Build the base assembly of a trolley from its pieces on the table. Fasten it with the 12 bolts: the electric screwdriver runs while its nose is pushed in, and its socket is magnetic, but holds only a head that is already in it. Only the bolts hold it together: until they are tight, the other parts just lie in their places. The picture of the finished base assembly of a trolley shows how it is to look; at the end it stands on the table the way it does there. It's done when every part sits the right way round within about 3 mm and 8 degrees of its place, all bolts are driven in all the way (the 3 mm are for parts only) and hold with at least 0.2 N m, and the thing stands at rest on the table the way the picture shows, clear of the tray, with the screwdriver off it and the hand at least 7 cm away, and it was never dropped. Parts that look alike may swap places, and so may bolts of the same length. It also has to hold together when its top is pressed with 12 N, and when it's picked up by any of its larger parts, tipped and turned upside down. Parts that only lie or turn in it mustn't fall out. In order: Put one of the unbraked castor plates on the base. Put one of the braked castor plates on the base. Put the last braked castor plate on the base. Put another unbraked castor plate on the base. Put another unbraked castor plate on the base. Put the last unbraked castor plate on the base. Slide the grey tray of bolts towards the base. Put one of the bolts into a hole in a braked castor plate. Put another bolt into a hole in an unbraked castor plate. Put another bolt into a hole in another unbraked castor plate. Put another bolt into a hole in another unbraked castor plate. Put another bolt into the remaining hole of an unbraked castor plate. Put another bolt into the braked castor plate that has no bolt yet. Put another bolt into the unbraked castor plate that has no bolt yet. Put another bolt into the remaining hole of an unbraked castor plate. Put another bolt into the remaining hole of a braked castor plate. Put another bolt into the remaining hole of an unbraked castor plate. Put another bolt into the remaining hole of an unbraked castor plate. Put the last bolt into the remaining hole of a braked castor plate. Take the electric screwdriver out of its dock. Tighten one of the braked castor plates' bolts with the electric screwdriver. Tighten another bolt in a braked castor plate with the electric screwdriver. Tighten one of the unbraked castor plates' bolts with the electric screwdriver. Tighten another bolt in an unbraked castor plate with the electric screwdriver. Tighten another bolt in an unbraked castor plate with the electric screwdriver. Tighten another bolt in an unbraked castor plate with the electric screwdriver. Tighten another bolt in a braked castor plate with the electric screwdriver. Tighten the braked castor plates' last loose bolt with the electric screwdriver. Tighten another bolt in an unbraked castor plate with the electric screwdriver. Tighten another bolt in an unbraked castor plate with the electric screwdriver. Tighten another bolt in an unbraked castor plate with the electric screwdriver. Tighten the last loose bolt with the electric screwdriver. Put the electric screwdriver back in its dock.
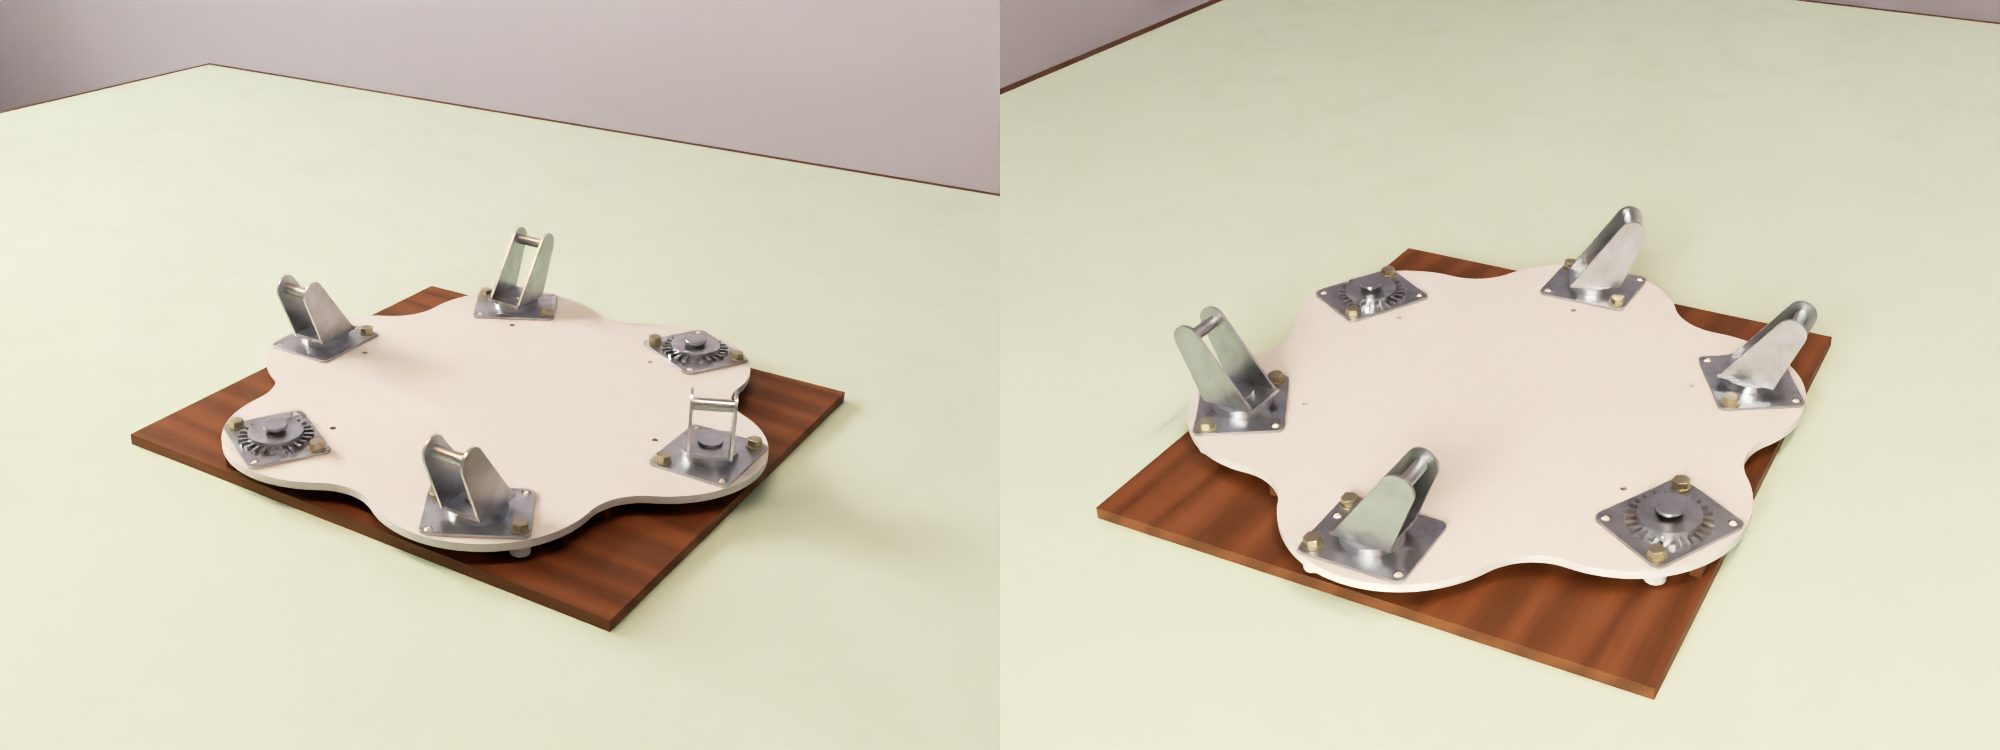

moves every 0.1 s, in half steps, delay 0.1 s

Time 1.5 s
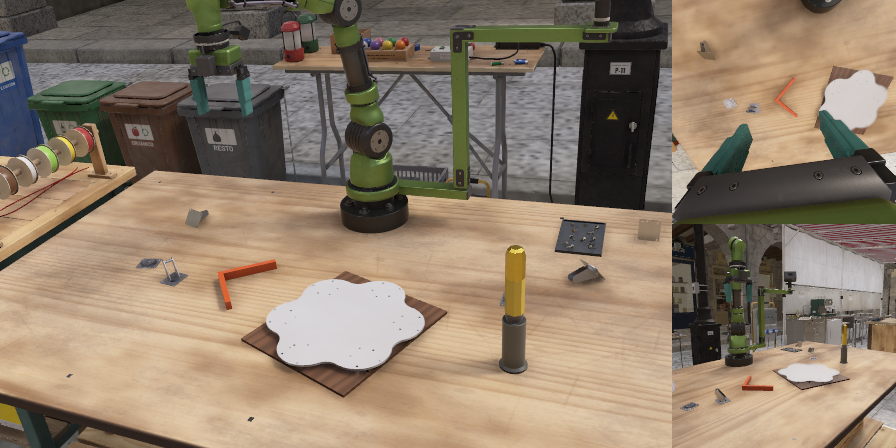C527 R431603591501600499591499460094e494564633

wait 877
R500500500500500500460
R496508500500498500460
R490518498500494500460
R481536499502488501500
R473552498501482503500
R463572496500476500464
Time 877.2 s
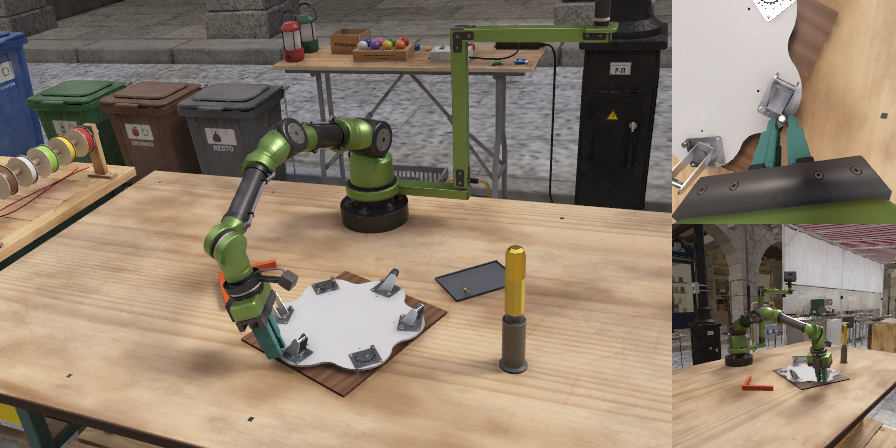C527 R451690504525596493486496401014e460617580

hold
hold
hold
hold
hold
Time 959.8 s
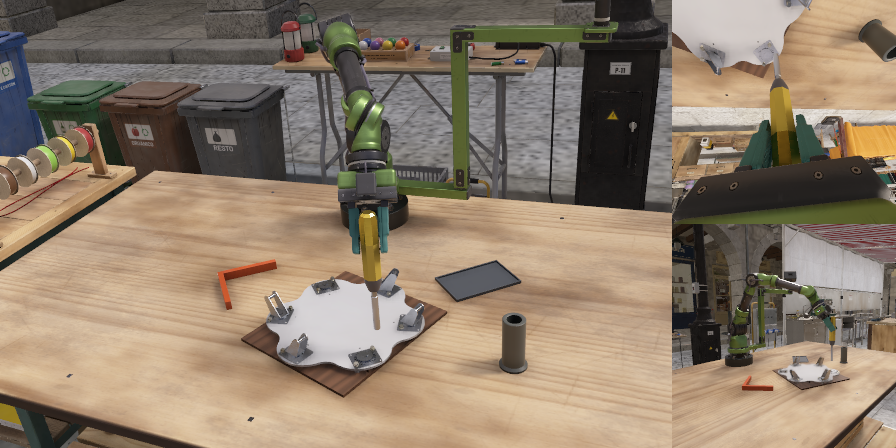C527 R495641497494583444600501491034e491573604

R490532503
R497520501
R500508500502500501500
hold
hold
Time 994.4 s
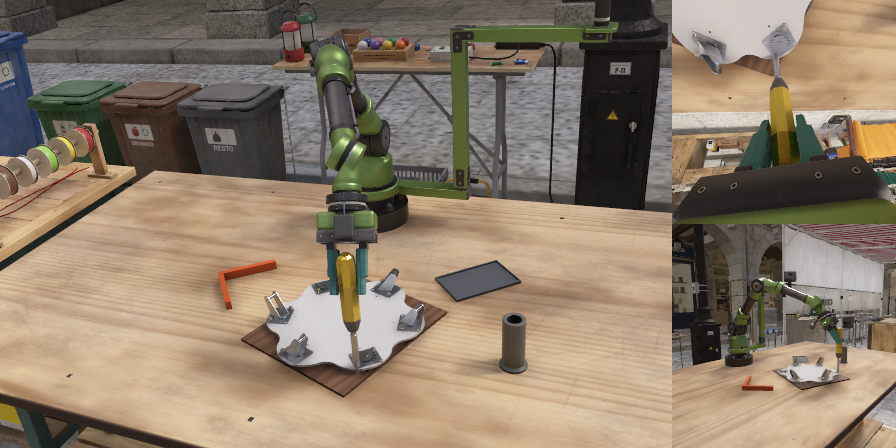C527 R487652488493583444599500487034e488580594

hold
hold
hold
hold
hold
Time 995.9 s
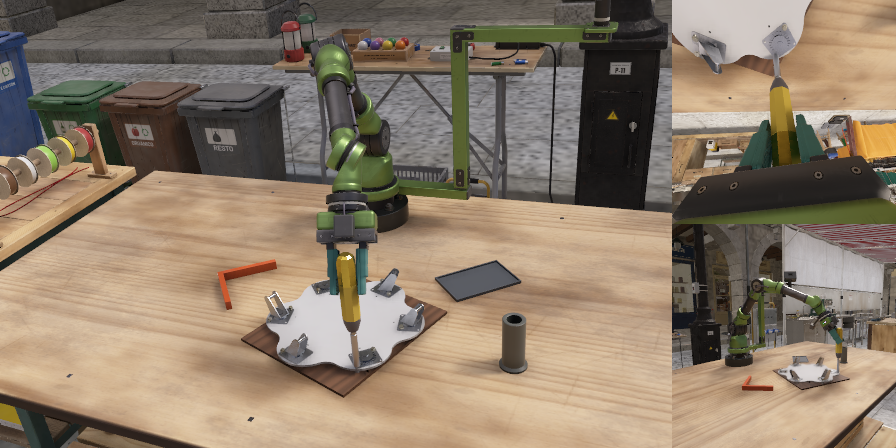C527 R487652488493583444599500487034e488580594

hold
hold
hold
hold
hold
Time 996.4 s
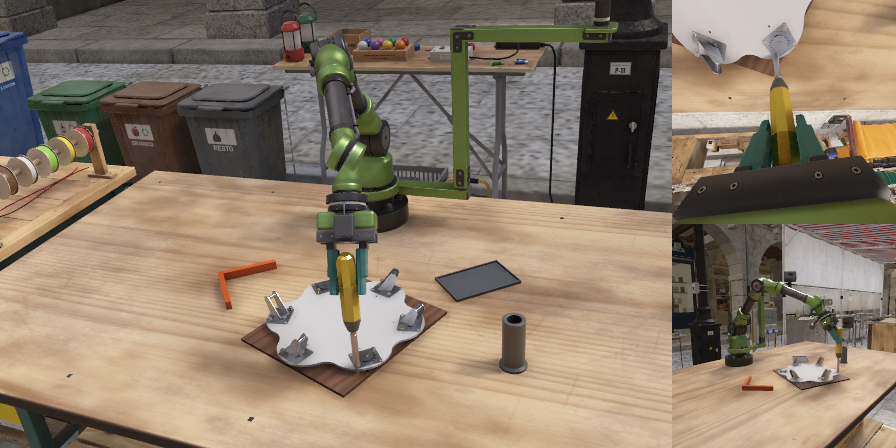C527 R487652488493583444599500487034e488580594

hold
hold
hold
hold
hold
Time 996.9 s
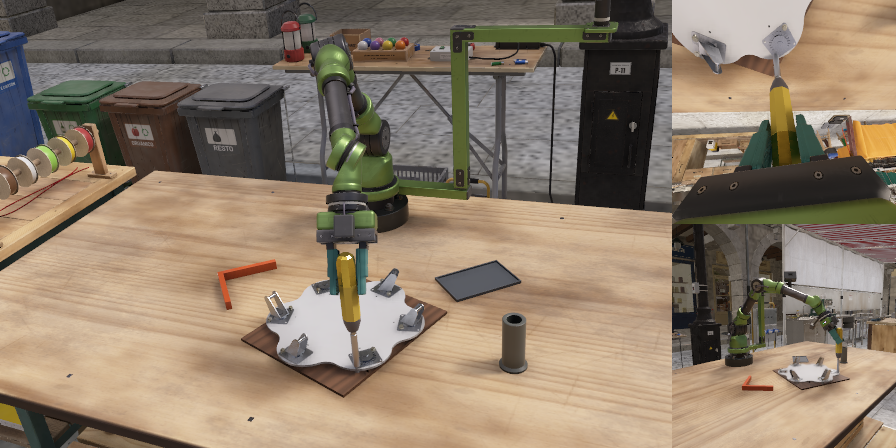C527 R487652488493583444599500487034e488580594

hold
hold
hold
hold
hold
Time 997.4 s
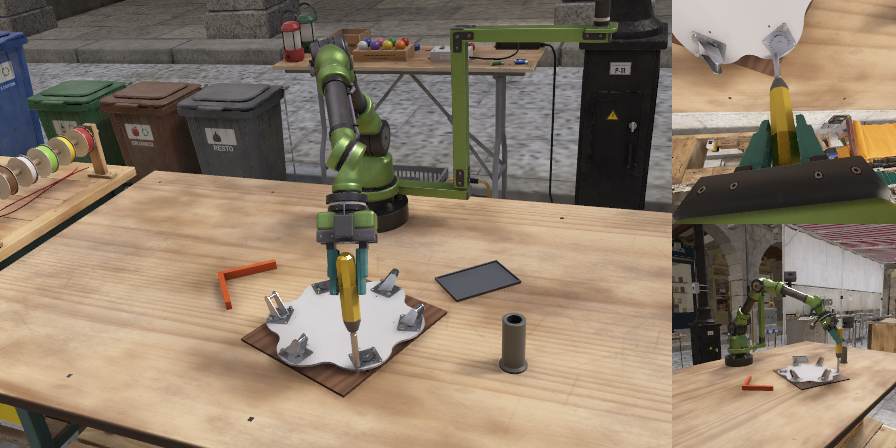C527 R487652488492583444599500487034e488580594

hold
hold
hold
hold
hold
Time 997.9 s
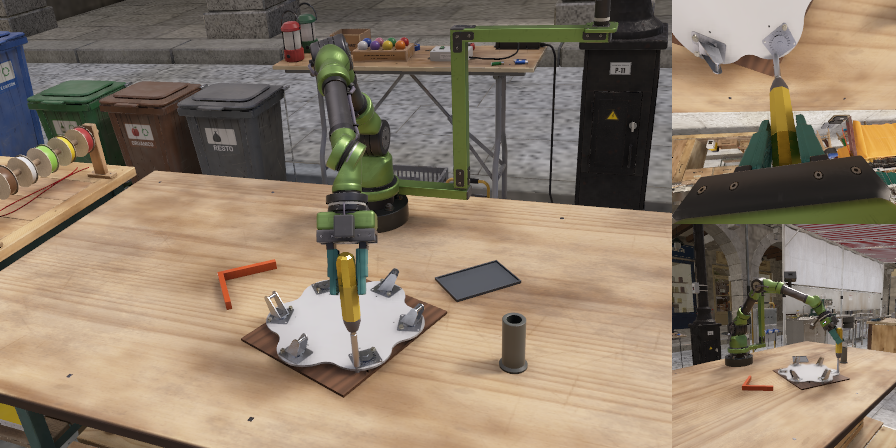C527 R487652488492583444599500487034e488580594

hold
hold
hold
hold
hold
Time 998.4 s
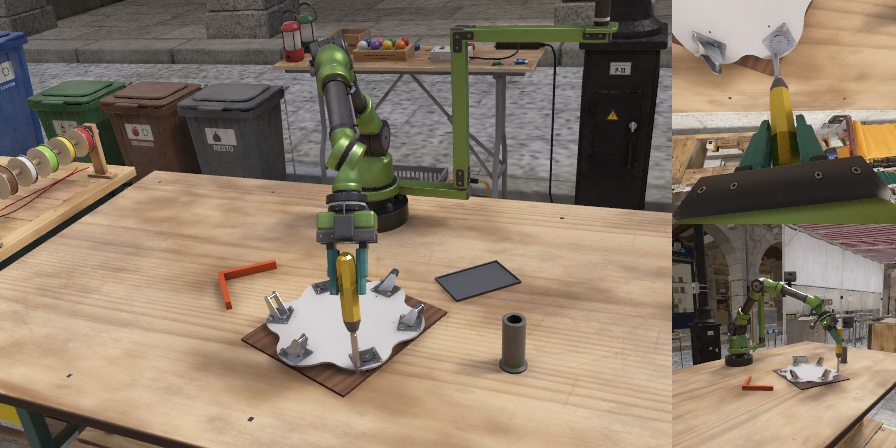C527 R487652488492583444599500487034e488580594

hold
hold
hold
hold
hold
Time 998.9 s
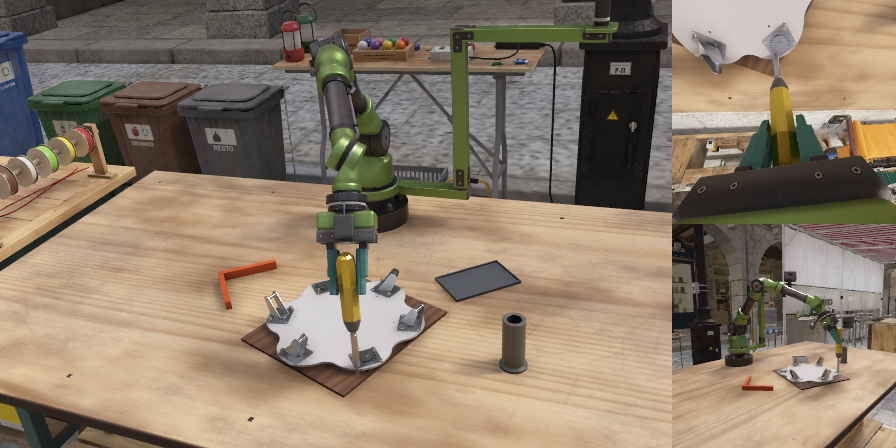C527 R487652488492583444599500487034e488580594

hold
hold
hold
hold
hold
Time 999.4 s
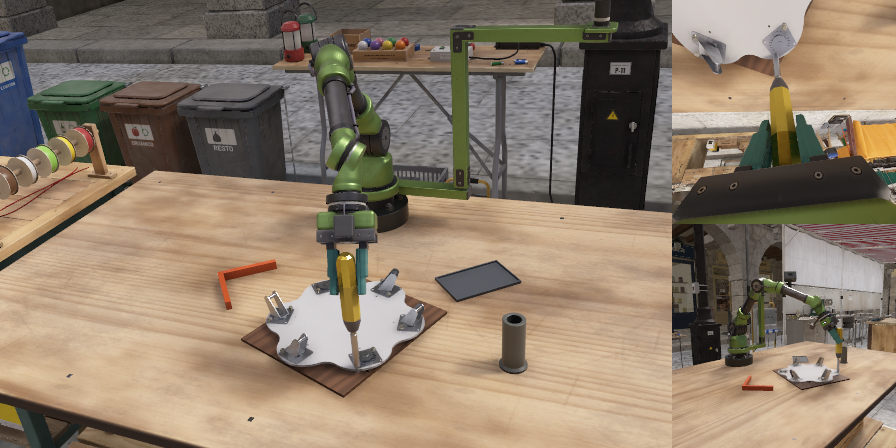C527 R487652488492583444599500487034e488580594

hold
hold
hold
hold
R498508499
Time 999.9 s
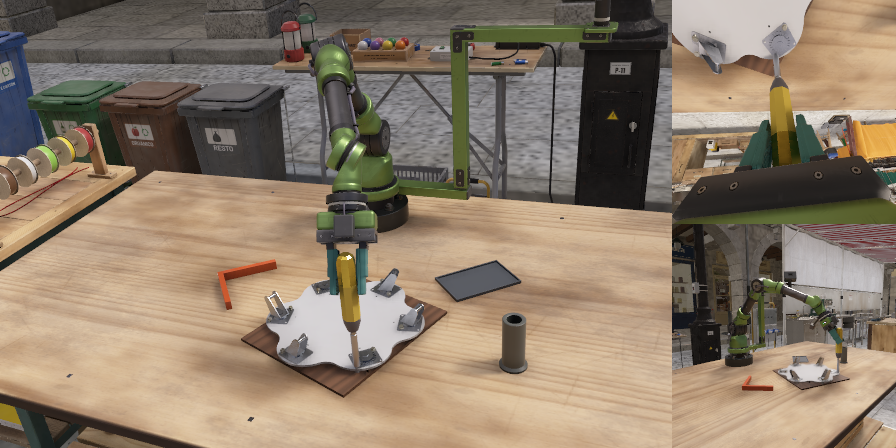C527 R487652488492583444599500487034e488580594

R498502499
R500494500
R496486499
R485478494500502500500
R471468486500504500500
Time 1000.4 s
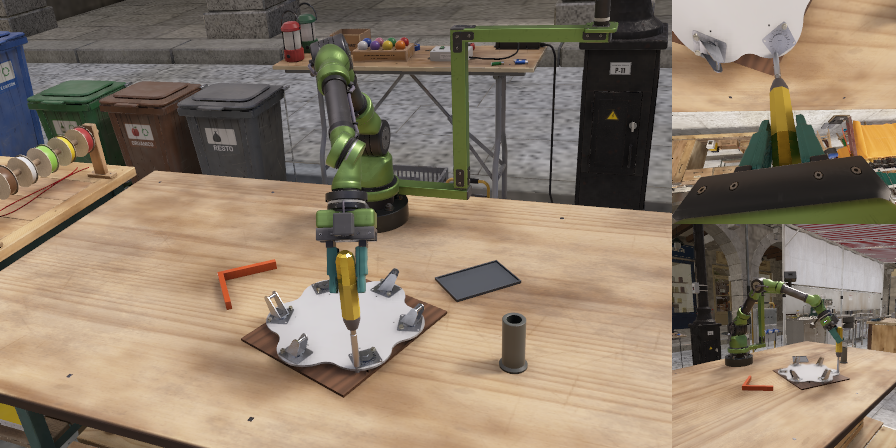C527 R487650487493583445599500487034e487581593

R453476482499506502500
R440484483500506500500
R426492491498508499500
R423496500498510499500
R424498518499510502500
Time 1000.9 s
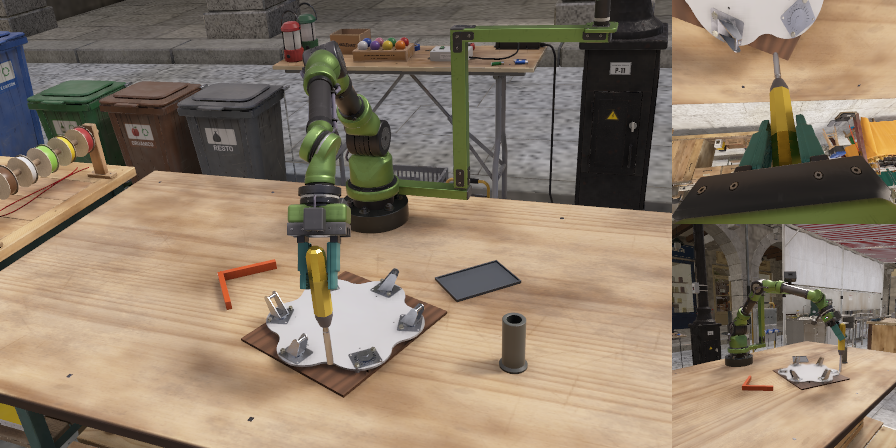C527 R471646484490583445598500481034e482584592

R429496534499510502500
R440498550500510500500
R451502558500508500500
R463502556500506500500
R475504548500506500500
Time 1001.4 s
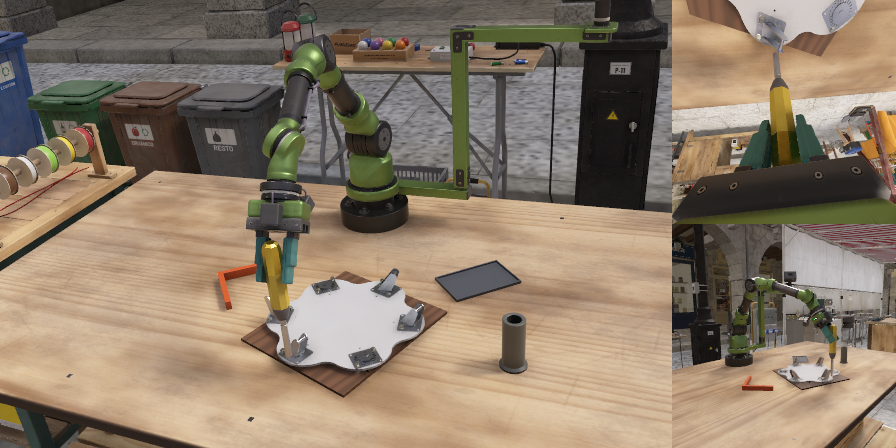C527 R455646495484582446596500473034e478578601

R488504532
R493502517502502501500
R498502506
hold
R500498500
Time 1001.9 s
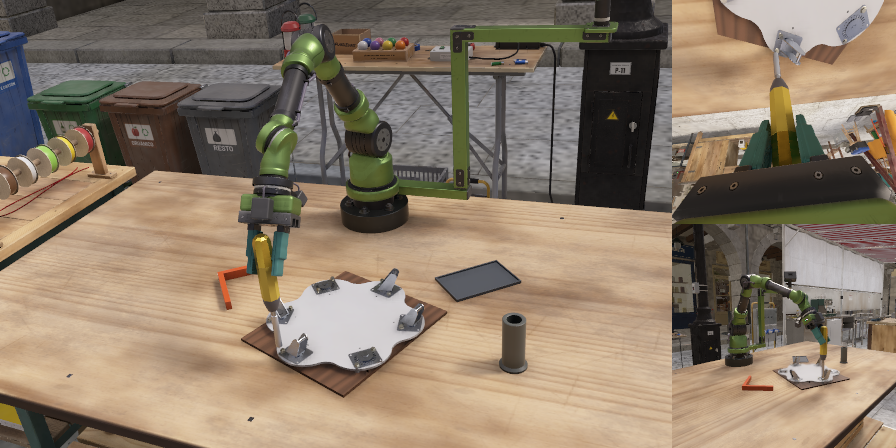C527 R452647501483583447595500470034e479577604

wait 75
R500502500
R501504498
R501506498
R500504500
R501504503
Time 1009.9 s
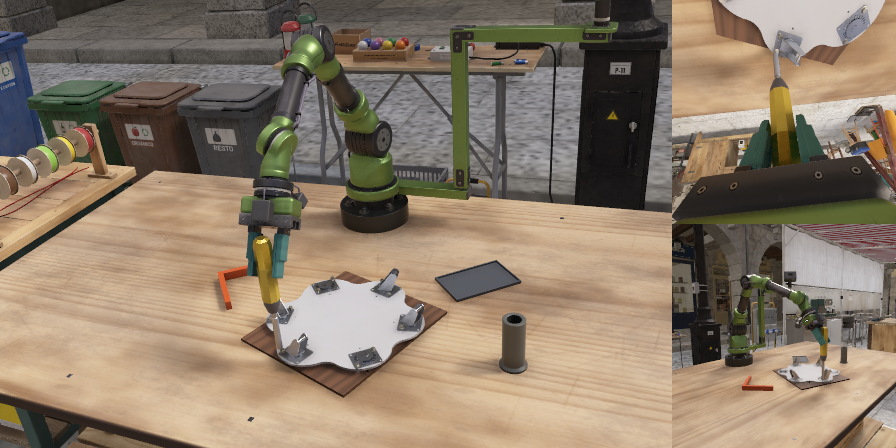C527 R452648501483583447595500470034e479577604

R500504500
R500504500
hold
R499502502
R497502501
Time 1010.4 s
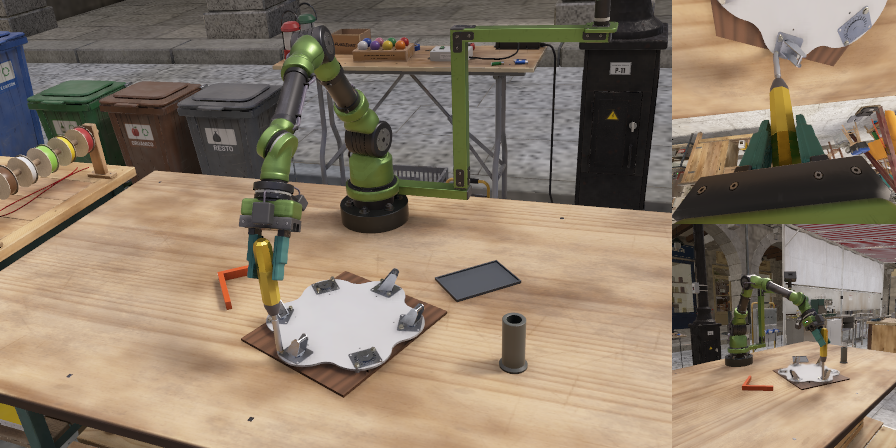C527 R452649501483583447595500470034e479577604

R496502500
R496502500
R496502500
R496502500
R496502500
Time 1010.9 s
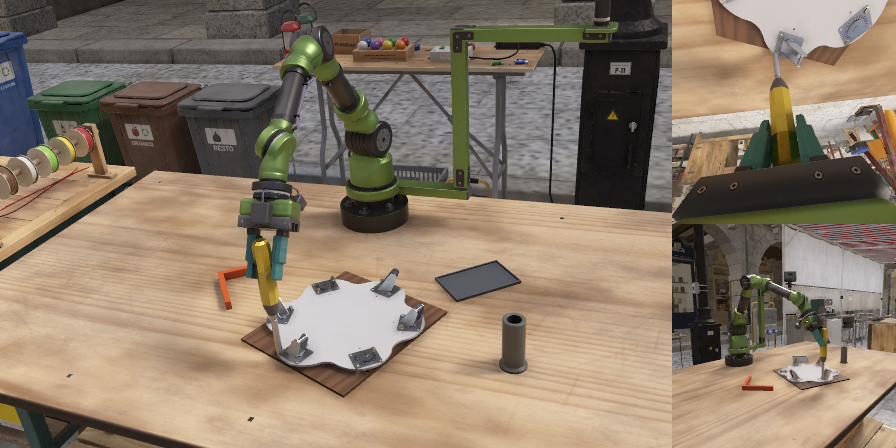C527 R452649501483583446596500470034e478577604

R496500500
R498498499
R500494500
R508488501
R513484501
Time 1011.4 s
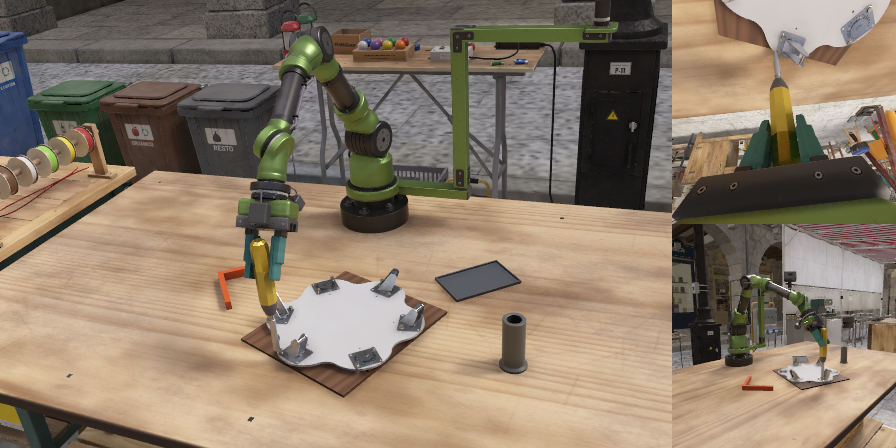C527 R451649501483583447595500470034e478577604

R509486499
R503488499
R501490498
hold
hold
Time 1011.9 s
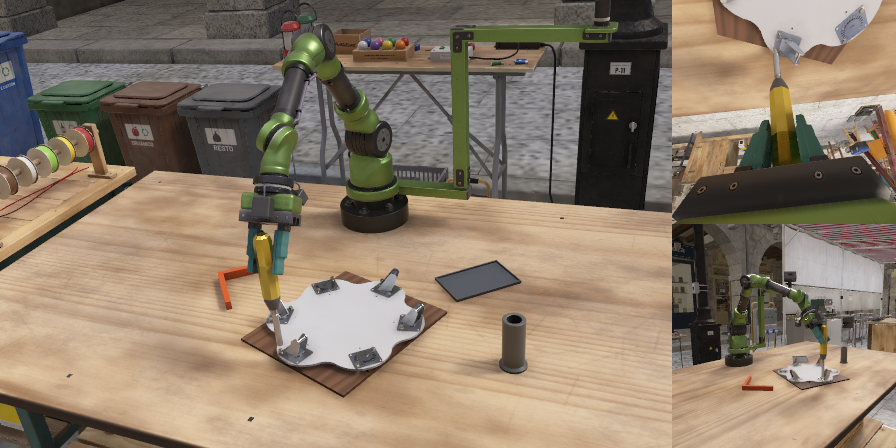C527 R453646501483583447595500470034e479576604

hold
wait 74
R499502502
R497510501
R497518501
R500520500
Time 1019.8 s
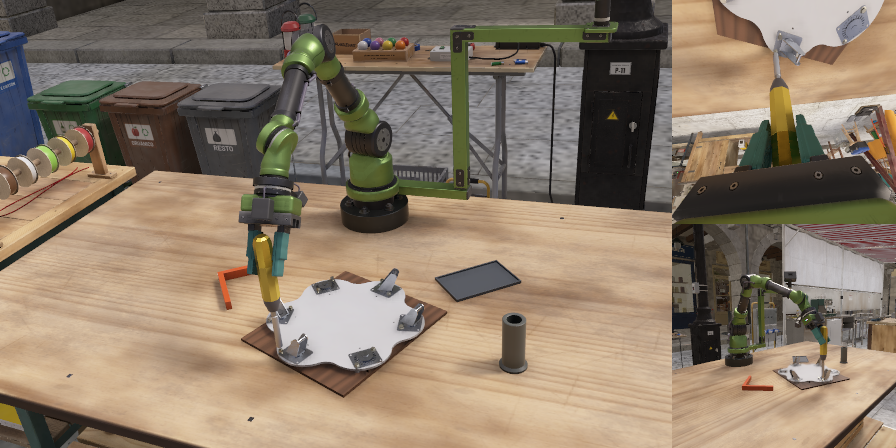C527 R452649501483583447595500470034e479577604

R500518500
R501518503
hold
hold
hold
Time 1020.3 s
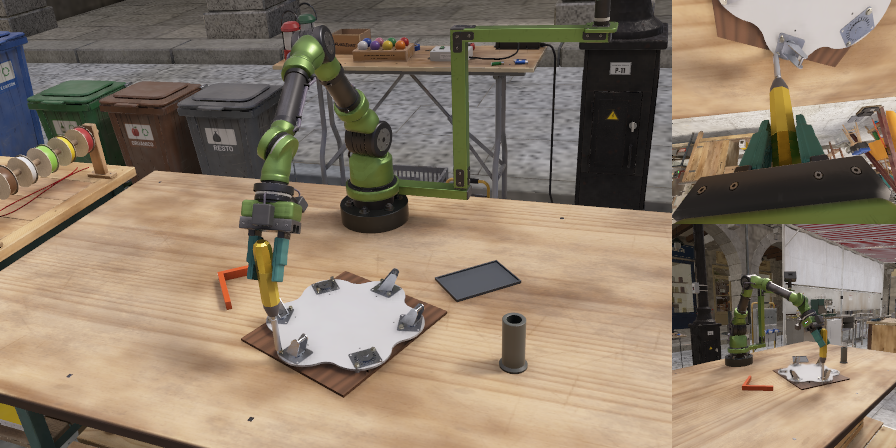C527 R452650501482583447595501470034e479577603

R503512497
hold
R501510498
hold
R502510501
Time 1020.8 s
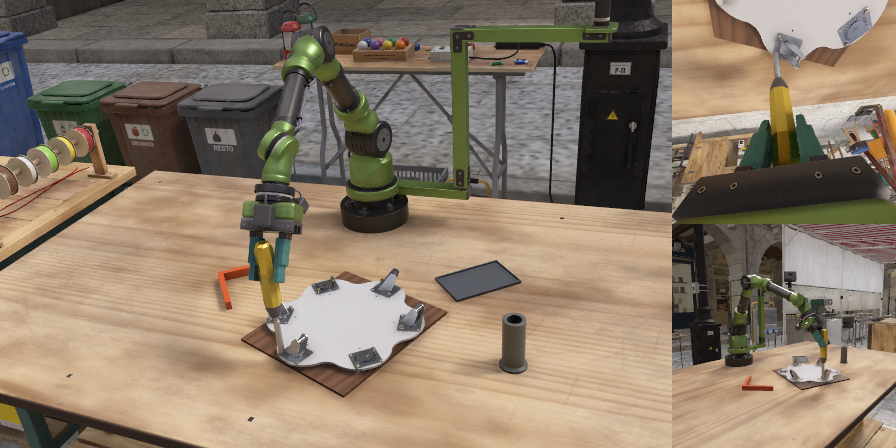C527 R453650501483583446595500470034e479577603

hold
R501510503
R499512502
hold
hold
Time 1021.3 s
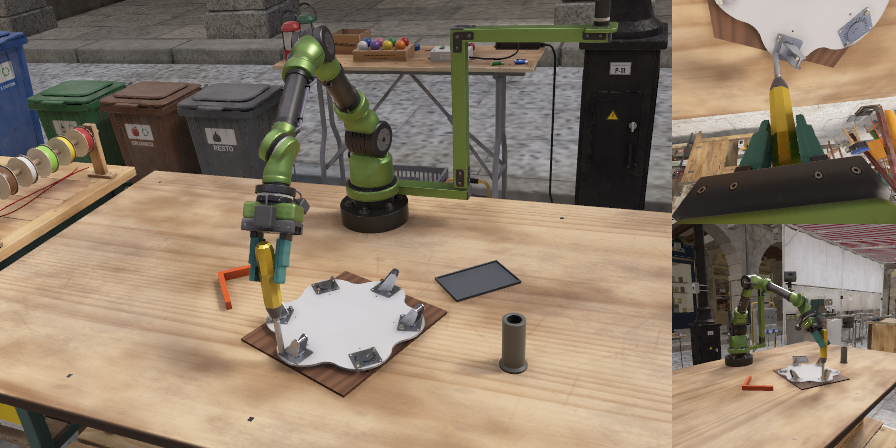C527 R453651501483583446596500470034e479577603

hold
R499512502
hold
hold
hold
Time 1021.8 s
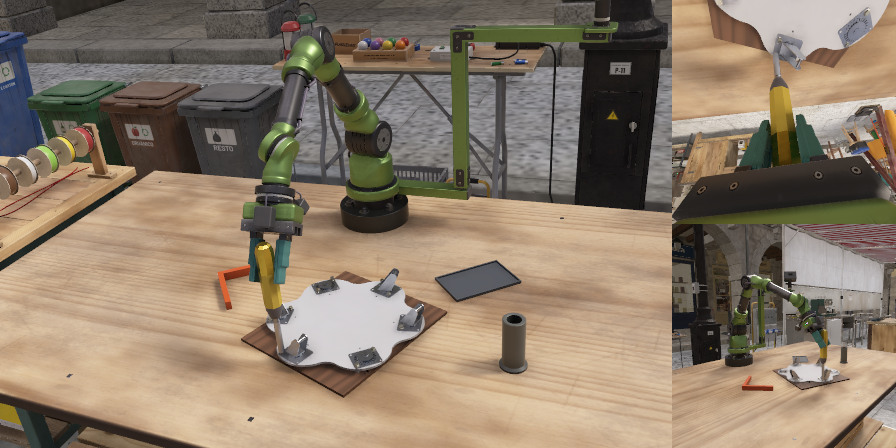C527 R453651501483583446596500470034e479577603

R499512502
hold
hold
hold
R499512502
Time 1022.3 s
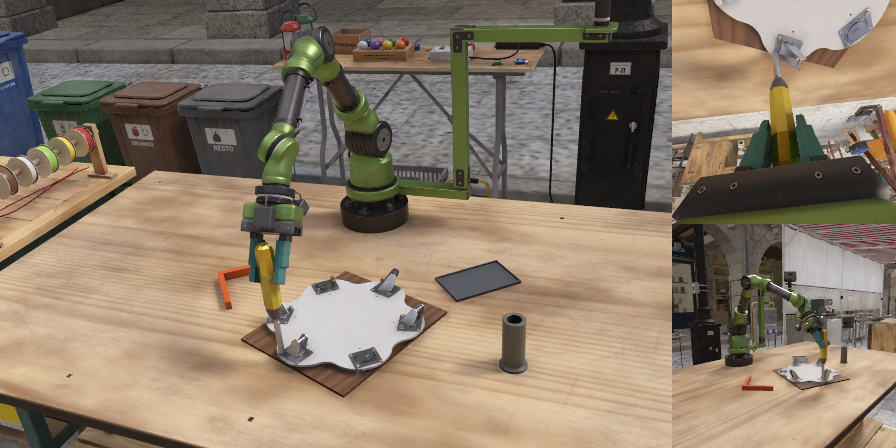C527 R453651501483583446596500470034e479577603

hold
hold
hold
hold
R499512502
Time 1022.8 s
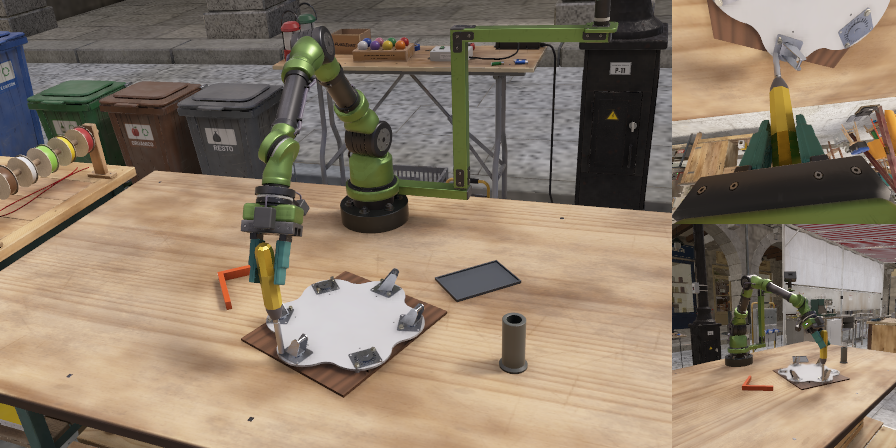C527 R453651501483583446596500470034e479577603

hold
hold
hold
hold
R499512502
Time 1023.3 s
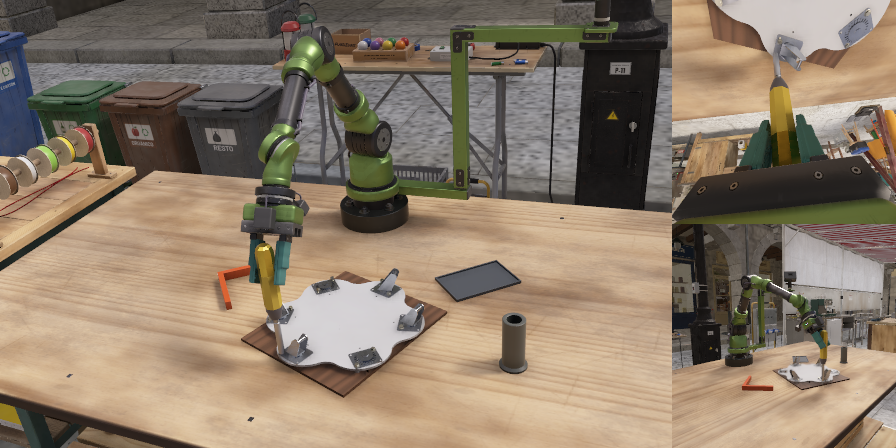C527 R453652501483583446596500470034e479577603

hold
hold
hold
hold
hold
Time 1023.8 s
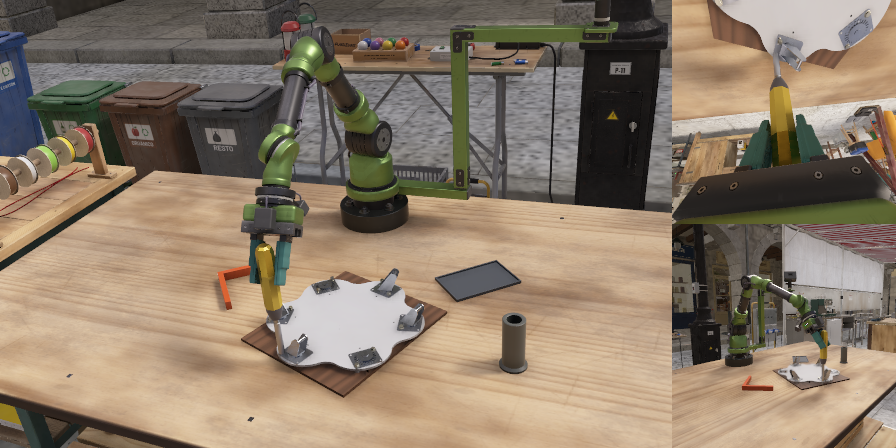C527 R453652501484582446596500471034e478577603

hold
hold
hold
Re536496484
hold
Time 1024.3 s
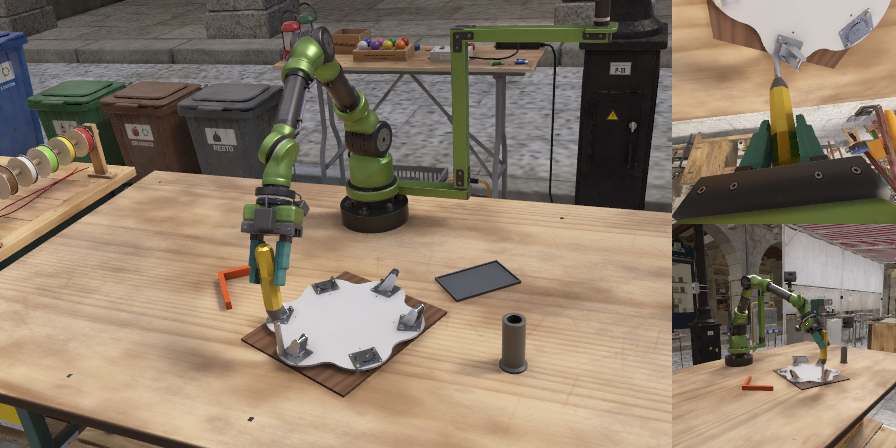C527 R453652501484582446596500470034e481577602

hold
hold
hold
hold
hold
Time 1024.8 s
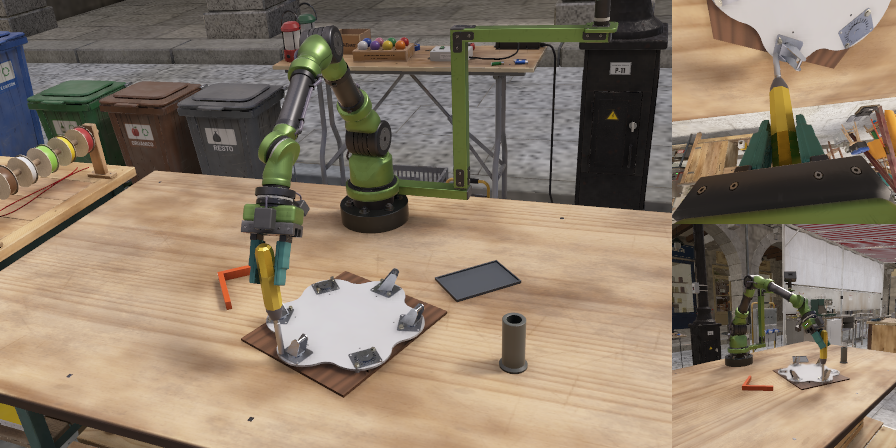C527 R453652501483583446596500470034e483577601

hold
hold
hold
hold
hold
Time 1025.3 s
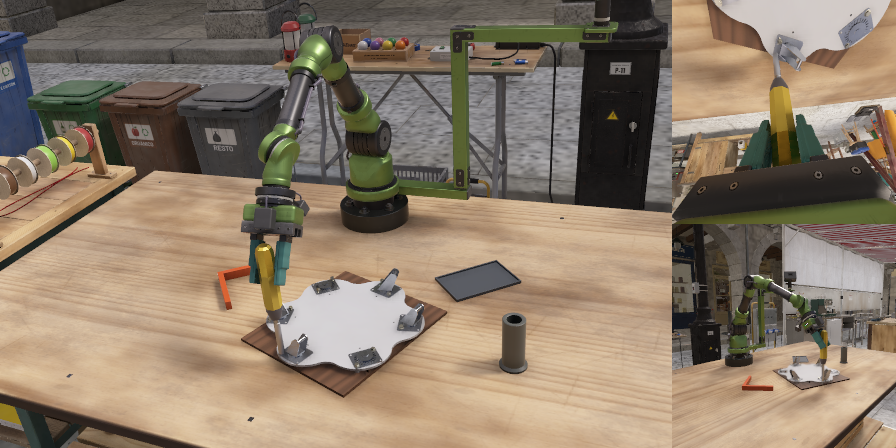C527 R453652501483583446596500470034e483577601

hold
hold
hold
hold
hold
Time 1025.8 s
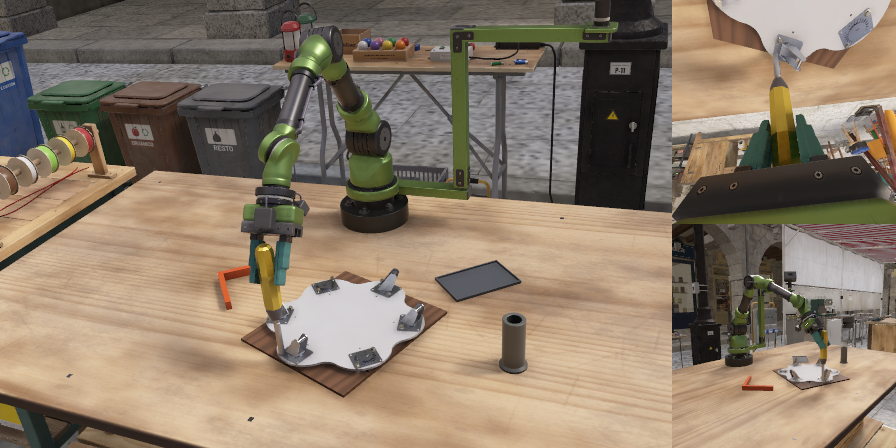C527 R453652501483583446596500470034e483577601

hold
hold
hold
hold
hold
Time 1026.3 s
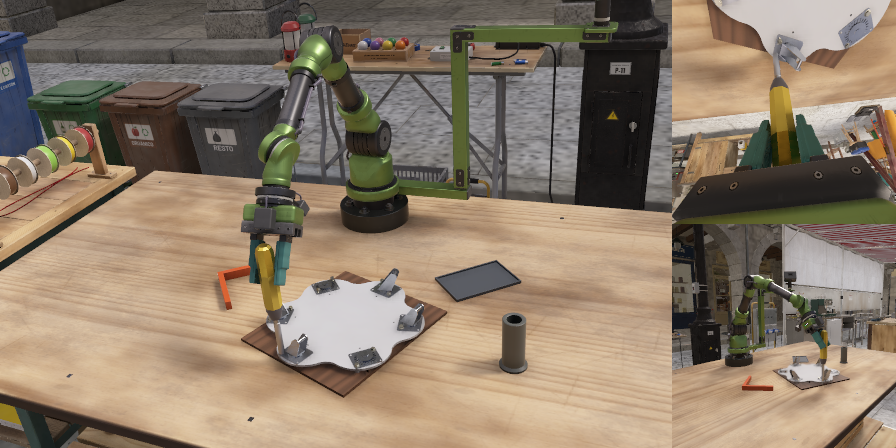C527 R453652501483583446596500470034e483577601

hold
hold
hold
hold
hold
hold
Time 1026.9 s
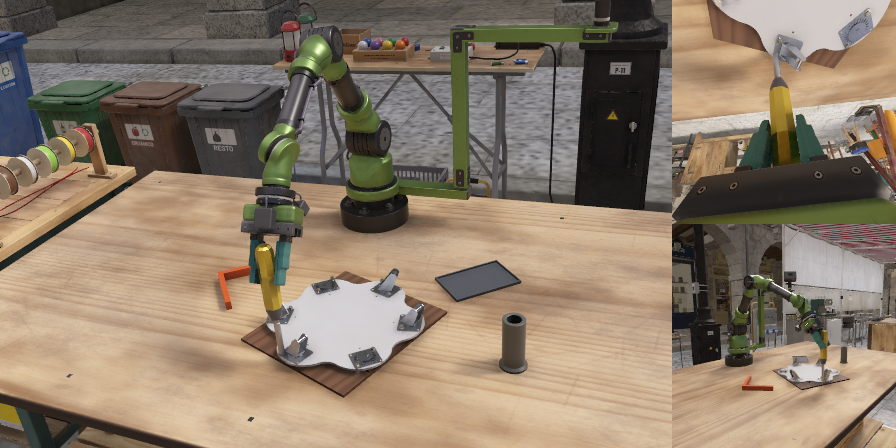C527 R453652501483583446596500470034e483577601

hold
hold
hold
hold
hold
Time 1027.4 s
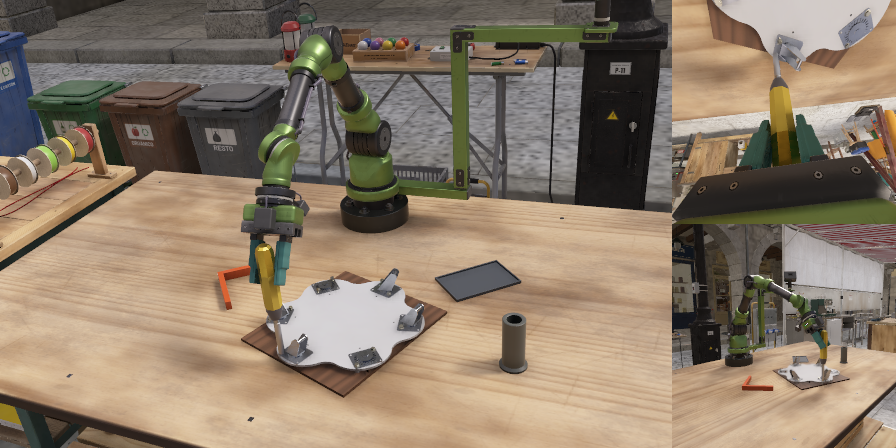C527 R453652501483583446596500470034e483577601

hold
hold
hold
hold
hold
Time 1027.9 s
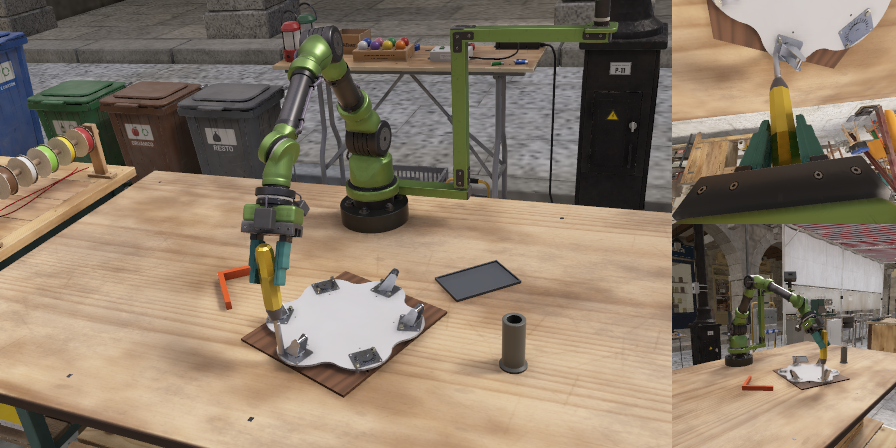C527 R453652501483583446596500470034e483577601

hold
hold
hold
hold
hold
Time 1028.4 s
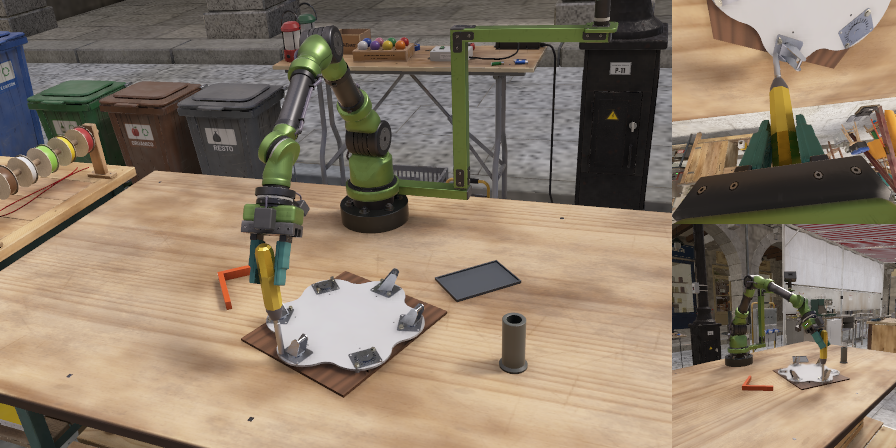C527 R453652501483583446596500470034e483577601

hold
hold
hold
hold
hold
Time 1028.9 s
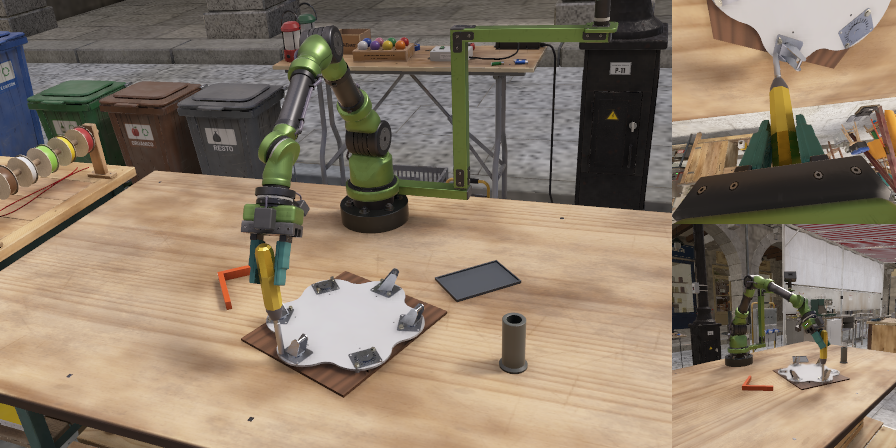C527 R453652501483583446596500470034e483577601

hold
hold
hold
hold
hold
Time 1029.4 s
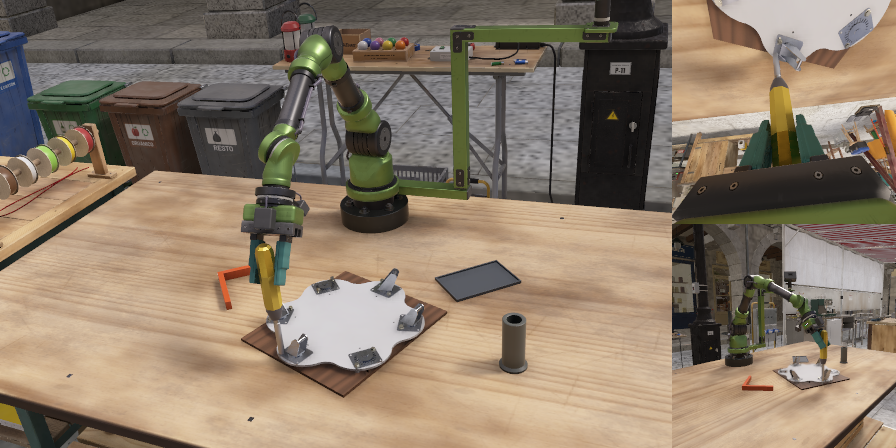C527 R453652501483583446596500470034e483577601

hold
hold
hold
hold
hold
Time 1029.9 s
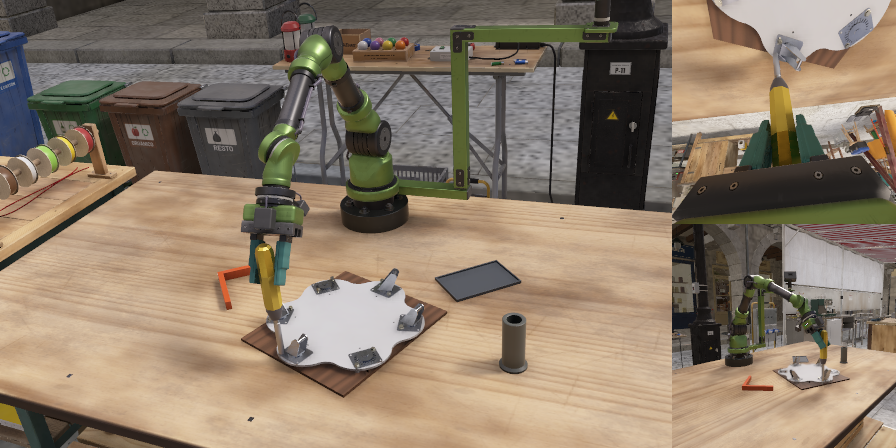C527 R453652501483583446596500470034e483577601

hold
hold
hold
hold
hold
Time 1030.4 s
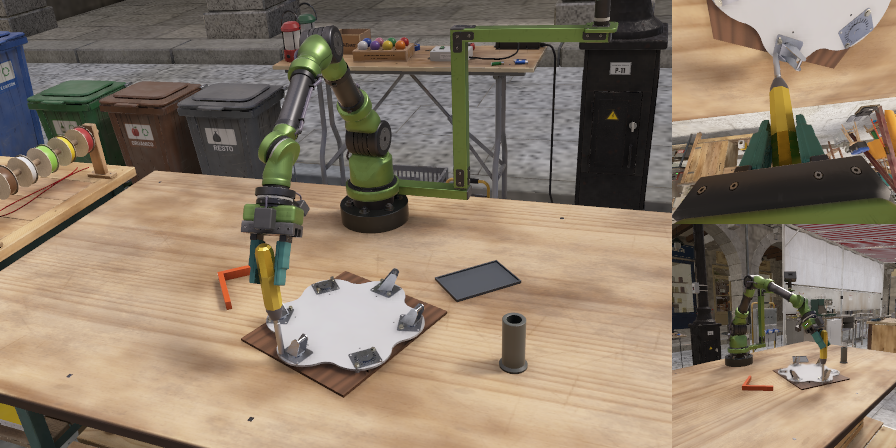C527 R453652501483583446596500470034e483577601

hold
hold
hold
hold
hold
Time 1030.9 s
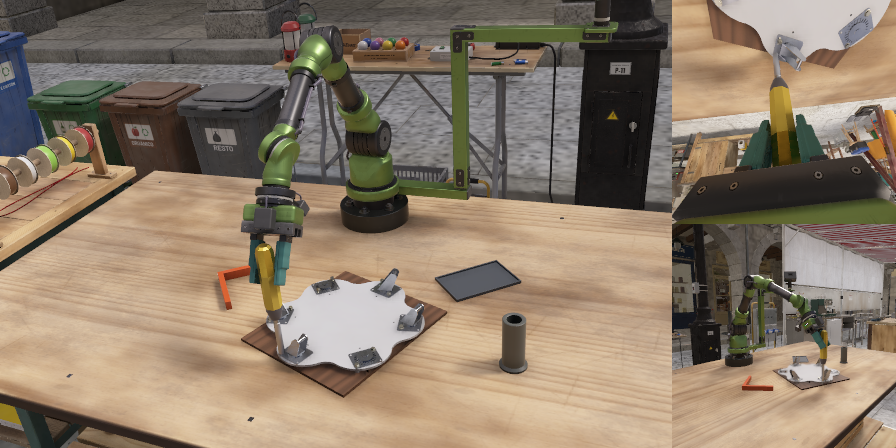C527 R453652501483583446596500470034e483577601

hold
hold
hold
hold
R500508500
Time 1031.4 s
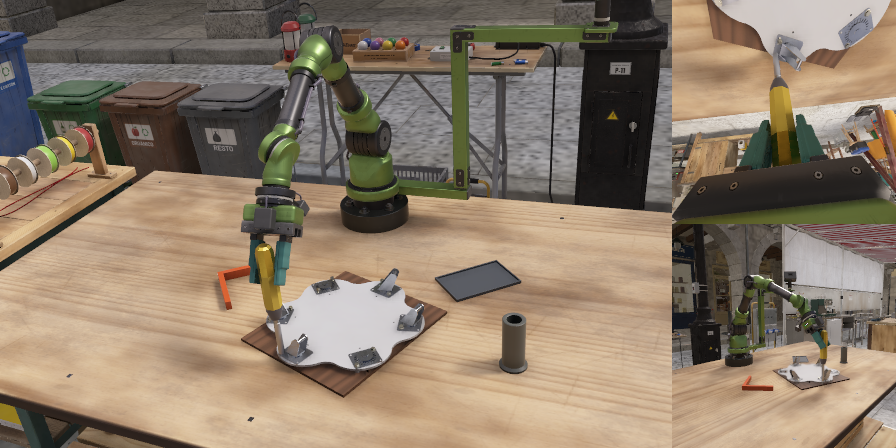C527 R453652501483583446596500470034e483577601

R500504500
R499496502
R499486504
R496478509
R495466519
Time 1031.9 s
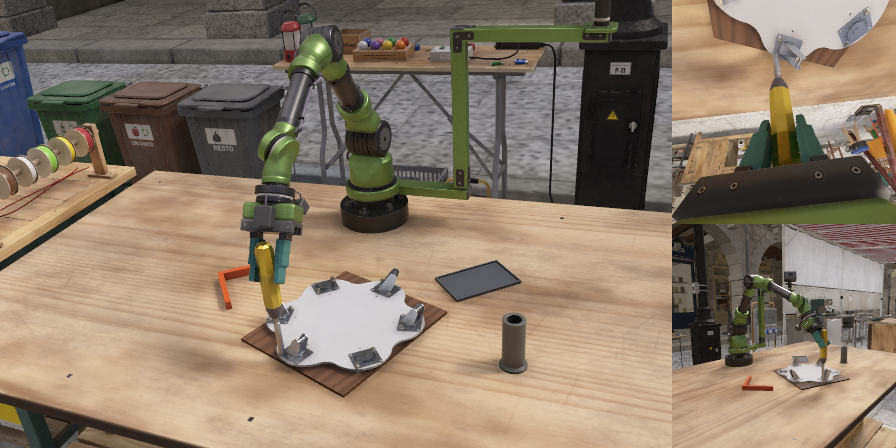C527 R452649501483582446595500470034e483576603

R501472526
R511484528498498499500
R521494523
R527500513
R528504505500498500500
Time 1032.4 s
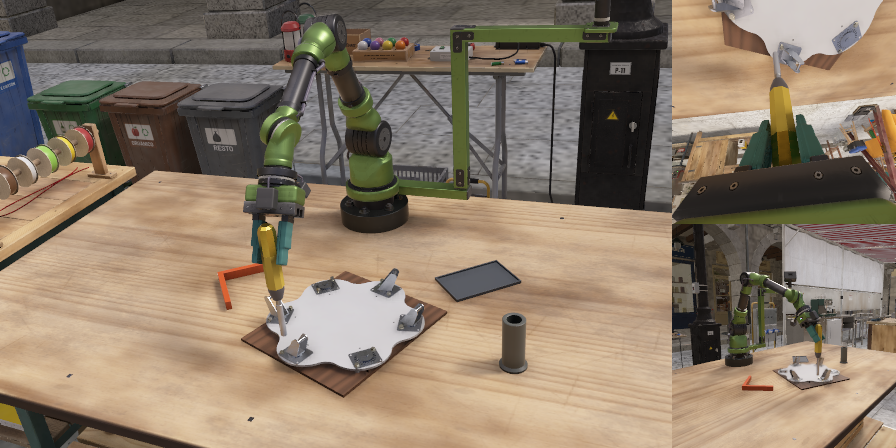C527 R456646507484582446596500471034e486572609

R517504500
R507502498
R503500499
hold
hold
hold
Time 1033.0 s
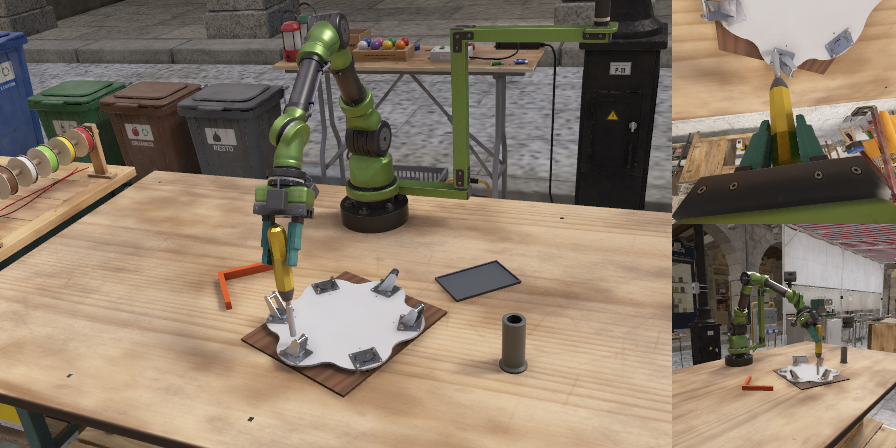C527 R458647507484582446596500472034e487572609

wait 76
R500500500
R499504497
R499508497
R499508497
R500506500
R500504500
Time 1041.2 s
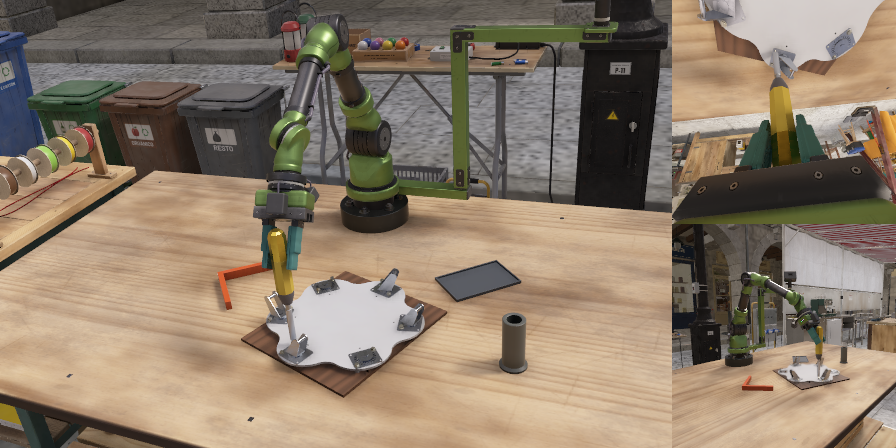C527 R458649507484582446596500472034e487572608

hold
R500502500
R499502502
hold
R500502504
